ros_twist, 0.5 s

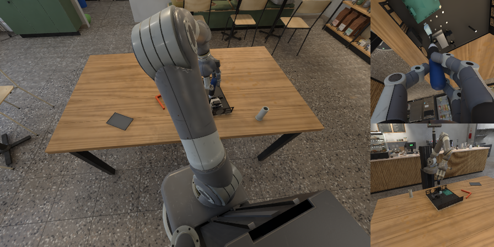R 521 -242 229, -15 -32 -94, 73 -67 11, 25, tips 0 -16 175, 30 5 173, 0 32 180, -30 8 175. Base. Head -22 57. Camera 5 130 781, 51 -20 -84, -37 -93 0

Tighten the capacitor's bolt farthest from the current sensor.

twist: {linear: {x: 0.006, y: -0.006, z: 0.132}, angular: {x: -0.01, y: 0.00, z: 0.04}}
gripper: {position: 0.010}
thumb: {thumb_x: 0.000, thumb_y: 0.000, thumb_z: 0.000}
index: {index_x: 0.000, index_y: 0.000, index_z: 0.000}
middle: {middle_x: 0.000, middle_y: -0.002, middle_z: -0.001}
ring: {ring_x: 0.000, ring_y: 0.004, ring_z: 0.003}
cmd_vel: {linear: {x: 0.000, y: 0.000}, angular: {z: 0.000}}
head: {pan: 0.00, tilt: 0.00}
